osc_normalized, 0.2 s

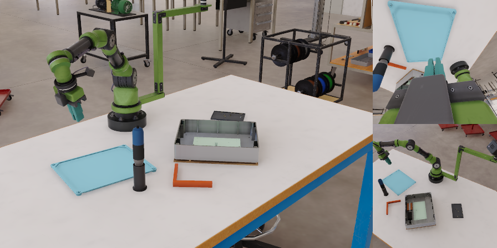R 247 -391 221, -15 31 -94, -99 -12 11, 6. Camera 1523 -1155 803, -65 65 -39, 71 71 0

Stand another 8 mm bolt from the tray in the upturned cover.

[-0.220, -0.170, -0.035, 0.074, -0.093, -0.050, 0.87]
